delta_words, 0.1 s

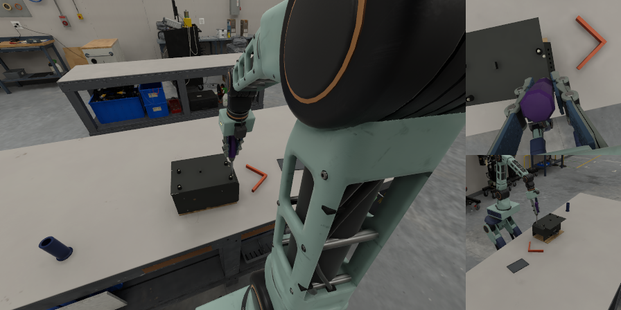R -5 408 507, -10 96 25, 95 1 32, 27. Base. Camera 691, 0 65 76, 100 0 0

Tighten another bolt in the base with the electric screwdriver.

R right 1 down 5 near 2 tipnear 1 close 27 B500500500
